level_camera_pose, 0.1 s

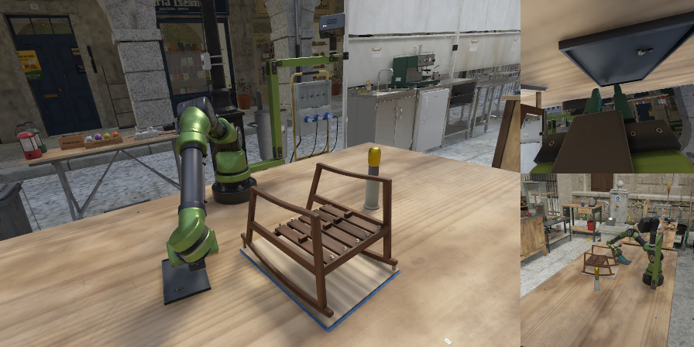R -194 381 527, -28 64 72, -93 0 -36, 25. Camera 416, -3 35 94, 100 9 0
R451595382472564572407500464025

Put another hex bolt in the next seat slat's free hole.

R451595382473564571407500464011
